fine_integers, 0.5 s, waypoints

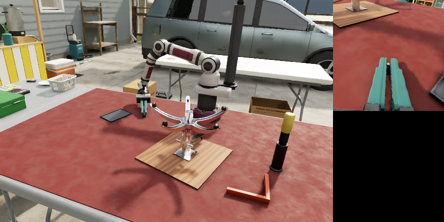R 147 -310 26, 84 44 -32, 45 -89 -3, 6. Camera 1217 218 557, -86 -32 -40, -36 93 3
14709,-31005,2574,-22771,-5173,-16216,607

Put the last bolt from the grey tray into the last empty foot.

14742,-31003,2408,-22768,-5173,-16216,2107
